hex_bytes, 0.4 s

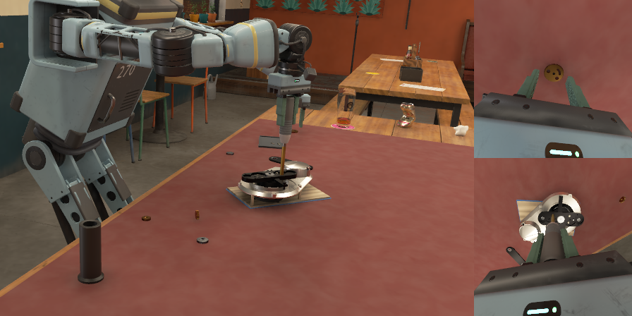R 147 312 1402, 0 100 0, -75 0 -66, 31. L 257 499 2182, 0 100 -1, 99 0 16, 54. Base. Camera 532, 2 29 96, 100 -6 0

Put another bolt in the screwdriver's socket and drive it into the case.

7FF800807800800800FF4800800800800800800835800800800
